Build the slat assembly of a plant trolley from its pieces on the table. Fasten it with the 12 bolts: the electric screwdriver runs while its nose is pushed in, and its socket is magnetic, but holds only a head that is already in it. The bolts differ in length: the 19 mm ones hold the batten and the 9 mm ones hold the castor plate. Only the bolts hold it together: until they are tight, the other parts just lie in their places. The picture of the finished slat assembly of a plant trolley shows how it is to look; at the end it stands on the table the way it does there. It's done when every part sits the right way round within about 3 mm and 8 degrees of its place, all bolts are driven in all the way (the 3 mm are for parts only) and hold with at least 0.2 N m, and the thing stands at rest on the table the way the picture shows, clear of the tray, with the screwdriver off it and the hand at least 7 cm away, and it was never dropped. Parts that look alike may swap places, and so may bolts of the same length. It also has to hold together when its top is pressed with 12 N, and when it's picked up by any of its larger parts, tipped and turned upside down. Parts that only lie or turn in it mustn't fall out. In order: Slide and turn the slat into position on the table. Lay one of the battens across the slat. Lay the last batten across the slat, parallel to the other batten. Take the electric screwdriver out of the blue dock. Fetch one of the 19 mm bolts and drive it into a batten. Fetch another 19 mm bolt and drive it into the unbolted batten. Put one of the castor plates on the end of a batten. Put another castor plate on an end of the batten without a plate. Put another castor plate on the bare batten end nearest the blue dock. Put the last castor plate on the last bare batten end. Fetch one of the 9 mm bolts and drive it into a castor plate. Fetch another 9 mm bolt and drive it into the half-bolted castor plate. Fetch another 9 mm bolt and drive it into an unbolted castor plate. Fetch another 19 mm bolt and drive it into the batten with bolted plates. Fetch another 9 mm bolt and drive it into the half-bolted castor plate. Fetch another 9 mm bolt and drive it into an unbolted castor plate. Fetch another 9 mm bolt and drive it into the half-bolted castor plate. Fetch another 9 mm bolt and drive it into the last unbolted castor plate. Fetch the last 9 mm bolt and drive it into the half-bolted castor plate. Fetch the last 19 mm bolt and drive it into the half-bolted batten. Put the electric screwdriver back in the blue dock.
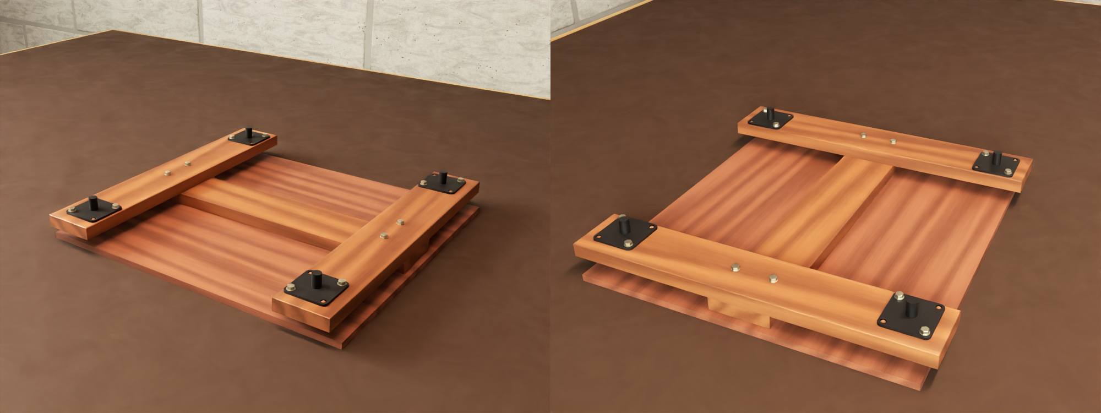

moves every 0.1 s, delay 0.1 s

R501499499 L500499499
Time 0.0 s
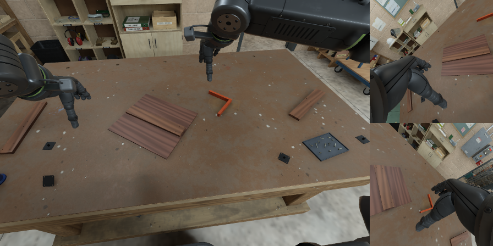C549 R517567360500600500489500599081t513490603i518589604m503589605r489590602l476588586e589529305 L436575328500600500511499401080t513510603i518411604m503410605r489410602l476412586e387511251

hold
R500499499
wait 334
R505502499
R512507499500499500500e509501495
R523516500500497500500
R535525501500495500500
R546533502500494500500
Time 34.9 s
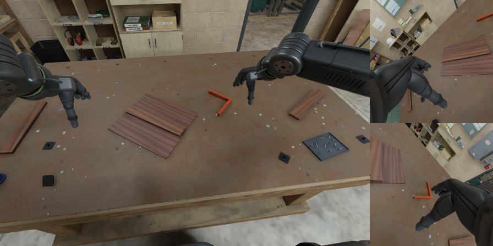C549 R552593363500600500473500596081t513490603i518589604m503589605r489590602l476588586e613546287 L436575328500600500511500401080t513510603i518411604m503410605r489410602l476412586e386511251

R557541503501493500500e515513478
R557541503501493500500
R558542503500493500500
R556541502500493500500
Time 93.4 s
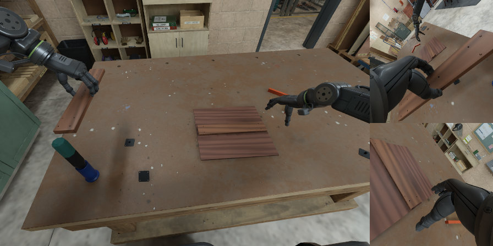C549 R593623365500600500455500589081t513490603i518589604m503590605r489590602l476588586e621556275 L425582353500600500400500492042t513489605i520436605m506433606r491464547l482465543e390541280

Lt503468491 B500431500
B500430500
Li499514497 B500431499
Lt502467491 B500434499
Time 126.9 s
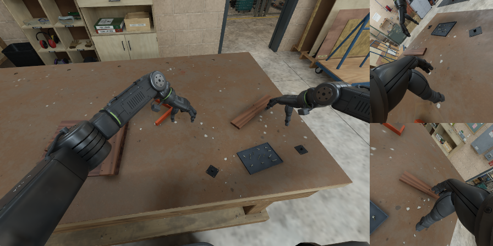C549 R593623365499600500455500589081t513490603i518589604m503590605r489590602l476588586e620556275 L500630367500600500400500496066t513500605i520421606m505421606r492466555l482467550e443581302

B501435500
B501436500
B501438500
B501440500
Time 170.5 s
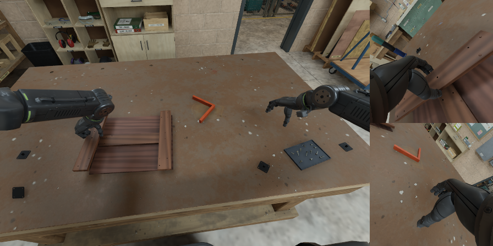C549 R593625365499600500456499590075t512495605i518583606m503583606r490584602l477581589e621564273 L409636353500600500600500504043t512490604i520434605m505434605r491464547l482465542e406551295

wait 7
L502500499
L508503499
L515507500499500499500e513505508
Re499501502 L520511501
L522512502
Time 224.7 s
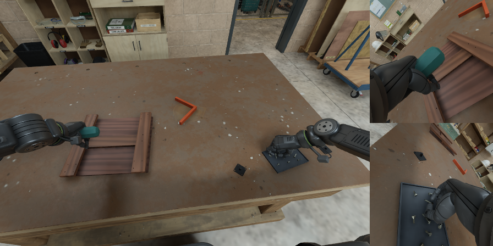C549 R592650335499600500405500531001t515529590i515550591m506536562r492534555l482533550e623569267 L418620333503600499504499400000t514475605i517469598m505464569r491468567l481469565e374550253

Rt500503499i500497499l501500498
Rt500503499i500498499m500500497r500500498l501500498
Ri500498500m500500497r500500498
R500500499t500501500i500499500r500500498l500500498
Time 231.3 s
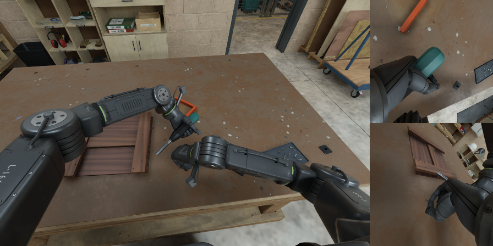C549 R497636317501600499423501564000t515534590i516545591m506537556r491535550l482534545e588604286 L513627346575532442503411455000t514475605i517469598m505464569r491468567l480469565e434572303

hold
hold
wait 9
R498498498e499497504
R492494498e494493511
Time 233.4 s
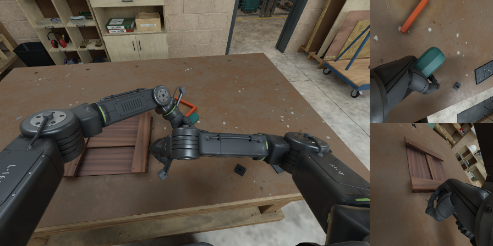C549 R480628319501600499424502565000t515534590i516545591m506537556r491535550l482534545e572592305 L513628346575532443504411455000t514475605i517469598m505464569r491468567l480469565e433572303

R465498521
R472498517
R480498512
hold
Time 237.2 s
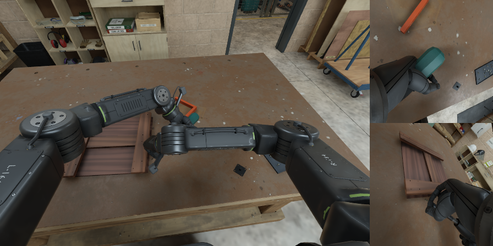C549 R475632325503600501424501565000t516535590i517545591m506537553r491536547l481535543e567588308 L513628346575532443504411455000t514475605i517469598m505464569r491468567l480469565e433572303

R502498502509500493500
R502498503506500495500
R503498503
R504498504502500498500t499510494i502490493
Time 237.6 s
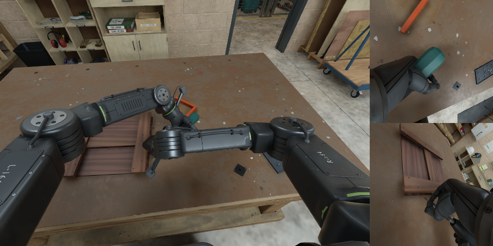C549 R475632326510599510424501565000t517534590i516544591m506538553r491536547l481535543e565586310 L513627346575532442504411455000t514475605i517469598m505464569r492468567l480469565e434572303

R504498504
R504498504
R503500503 L499499498500499501500
hold
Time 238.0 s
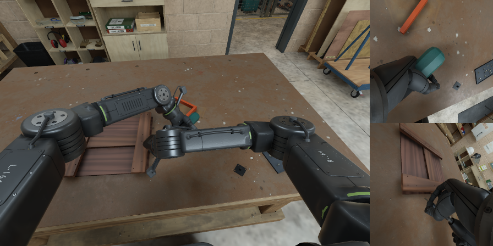C549 R476631327511599511424501565000t517534590i516544591m506538553r491536547l481535543e565585310 L513627346575532442503411455000t514475605i517469598m505464569r492468567l480469565e434572303

hold
R502500502t499510494
Ri502490493
Rt499509495i502491494
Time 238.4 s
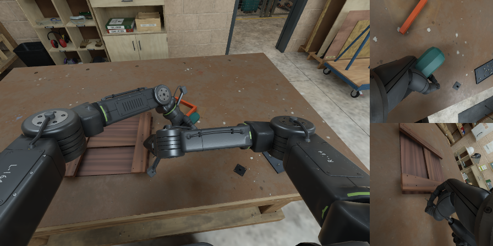C549 R476632327511599511424501565000t517536590i517544590m506538553r491536547l481535543e565585310 L513627346575532442503411455000t514475605i517469598m505464569r492468567l480469565e434572303

Ri501492496
Rt500509495
Rt500510494i502491495
hold
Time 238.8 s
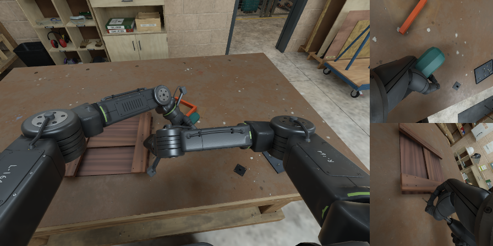C549 R476631327511599511424501565000t517537590i517543591m506538553r491536547l481535543e565585310 L513628346575532442502411454000t514475605i517469598m505464569r492468567l480468565e434572303

Ri502490494
hold
R499502496
R500499499t500511493 L500498499500500501500
hold
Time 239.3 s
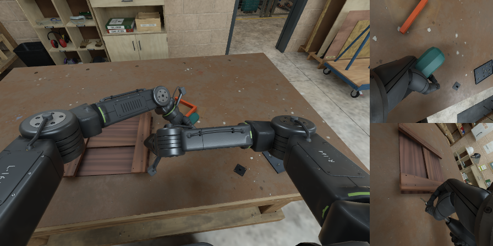C549 R477631328511599511424501565000t517536590i516543591m506538553r491536547l481535543e565585310 L513628346576532443502411454000t514475605i517469598m505464569r492468567l480468565e433573303

Ri502490494
Rt500511493
hold
R500500498
R498502495496500504500t499508495i501493495m500499501r500500501l500499501
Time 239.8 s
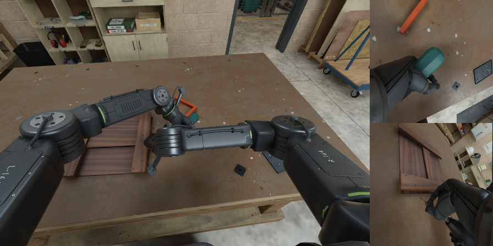C549 R477631328511599511424501565000t517537590i516543591m506538553r491536547l481535543e565585310 L513628346576531443502411454000t514475605i517469598m505464569r492468567l480468565e433573303

R496503491491500508500t499499498i500501498m500499504l501499503
R496503490490500509500t498492500i499507500m500498507r500497505l500499504
R496500491491500508500t498491501i498508501m500499507r500498506l501498506
R496493490494500505500t498492501m499500505
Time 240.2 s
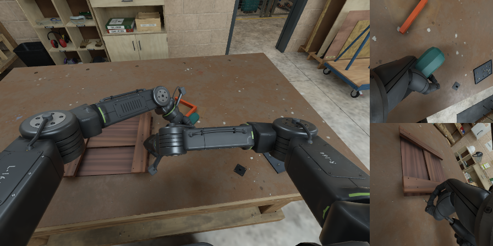C549 R476632326505600504424501565000t516535589i517544590m506537557r491535549l482534545e567587309 L513627346576531443502411454000t514475605i517469598m505464569r492468567l480468565e433573303

R496485487m499501503r500500503
R510486482r500500502
R530492478m500500501
R547504480
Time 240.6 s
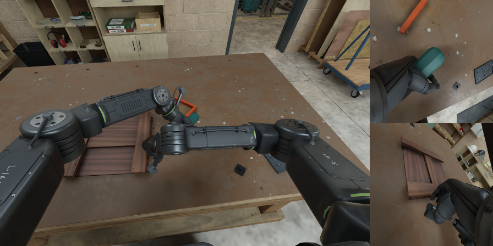C549 R475629322501600499424501565004t515528590i515551592m505537562r492534554l482532550e568587309 L513627346576532443502411454000t514475605i517469598m505464569r492468567l480468565e433572303

R554514484e554499480
R548519490
R536517495
R522512498
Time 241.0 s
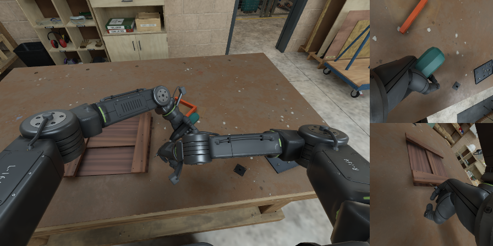C549 R489632317500600500424501565004t514527590i515551592m505537562r492534555l482532550e583587303 L513627346576532443503411454000t514475605i517469598m505464569r492468567l480468565e433572303

R511506499
L499499498
R501500499500500500500
hold
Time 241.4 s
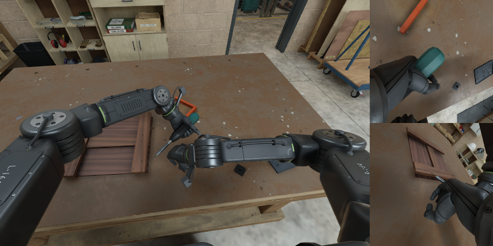C549 R495635317501600499424501565004t514527590i515551592m505537562r492534555l482532550e588587300 L513628346576532443502411454000t514475605i517469598m505464569r492468567l480468565e433573303

hold
hold
hold
hold
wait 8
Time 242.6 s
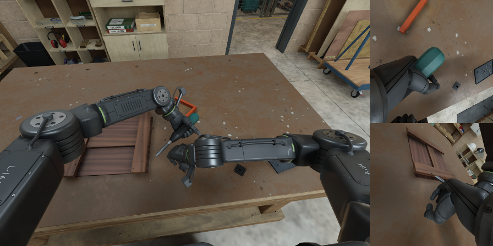C549 R495635317501600499424501565004t514527590i515551592m505537562r492534555l482532550e588587300 L513628346576532443503411454000t514475605i517469598m505464569r492468567l480468565e433573303

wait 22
L499498499
R506499500 L496495500502500499500
R515499501500499500500 L491490501505499498500
R529499504500498500500 L484483503509498495500
R542499507500497500500 L477476505513497492500
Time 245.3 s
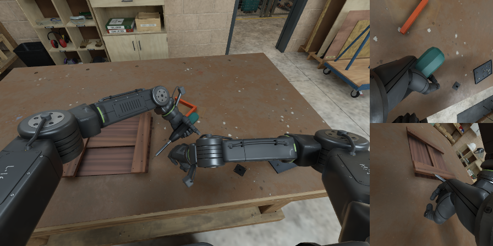C549 R496635317501600499424501565004t514527590i515551592m505537562r492534555l482532550e590586299 L512627346576532443502412453000t514475605i517469598m505464569r492468567l480468565e431572303

R553498510500496500500 L471470507516497489500
R561497512500495500500 L466467508518497488500
R565498513500495500500 L463466508519497487500
R566498512500495500500 L461466507519496486500
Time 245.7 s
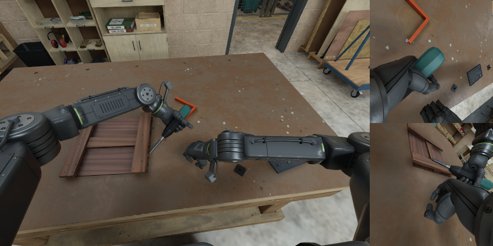C549 R511635320501600499421501562004t514527590i515551592m505537562r492534555l482532550e603580292 L505619349581531451494420440000t514475605i517469598m505464569r492468567l480468565e419571299

R566500512500496500500e538467463 L460468505519496486500
R566501513500496500500 L459470503519496486500
R567502514501496500500 L458473501519496486500e464510470
R567503514501495500500 L457475499519496486500
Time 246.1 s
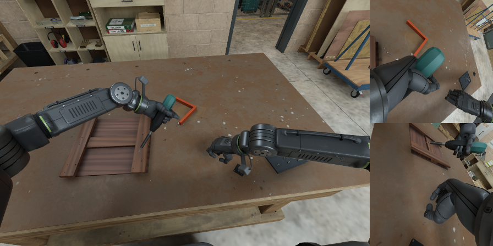C549 R532635324500600499418501557004t514527590i515551592m505537562r492534555l482532550e616570280 L493609352588527461486436424000t514475605i517469598m505464569r492468567l480468565e405572291

R568503514500495500500 L456477497519496486500
R568502515500495500500 L456479496519496486500
R567503515500495500500 L455482495519496486500
R566505515501495500500 L455484495519496486500
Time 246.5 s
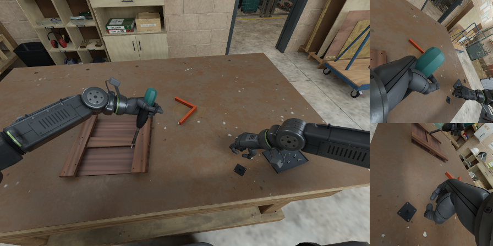C549 R554636328500600499415501553004t514527590i515551592m505537562r492534555l482532550e623563269 L480601353593520470481456412000t514475605i517469598m505464569r492468567l480468565e394577281

R565506514501495500500 L454487494519496486500
R565506514501495500500 L453489493520496486500e490525467
R565506513500495500500 L453491491520496486500
R566506513500495500500 L452492489520496486500e501533469
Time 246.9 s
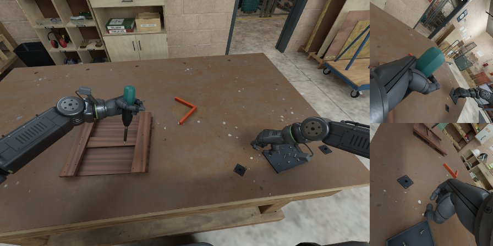C549 R574638333500600500412500548004t514527590i515551592m505537562r492534555l482532550e625561264 L466596352597511477480478405000t514475605i517469598m505464569r492468567l480468565e389585270

R563507512501495500500 L454494488518496487500
R558507511501496500500 L458497488517497487500e512536476
R544509509501497500500 L466499490514498489500
R528513505 L475500492511498492500e515525489
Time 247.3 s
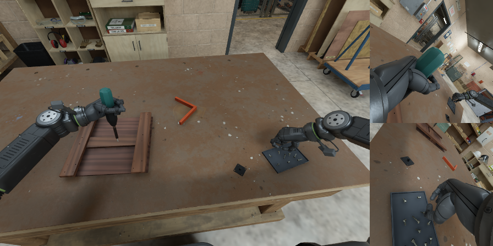C549 R595640337499600500410500544004t514527590i515551592m505537562r492534555l482532550e625562264 L451594349599501483483501401000t514475605i517469598m505464569r492468567l480469565e389594260

R514512502 L484500495507499495500
R506508500 L492500496
hold
hold
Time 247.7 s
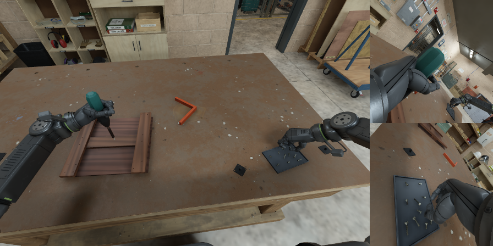C549 R602644339499600500409499542004t514527590i515551592m505537562r492534555l482532550e624564267 L445594348599495485485511402000t514475605i517469598m505464569r492468567l480469565e392601257

hold
L500499499500500500500
hold
hold
